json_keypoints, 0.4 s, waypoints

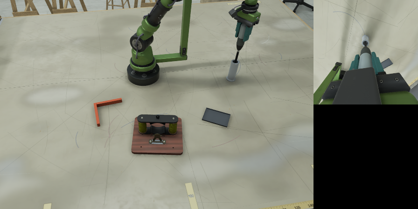R 100 449 1015, 0 1 -100, 87 50 0, 35. Camera 1078 -95 1652, -69 11 -72, 15 99 0
{"arm": {"points": [100.6, 448.2, 1134.7, 76.5, 435.2, 1014.7, 124.1, 462.4, 1014.7]}}

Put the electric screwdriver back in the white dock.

{"arm": {"points": [100.3, 448.6, 1078.3, 80.5, 438.2, 958.3, 119.4, 460.4, 958.3]}}
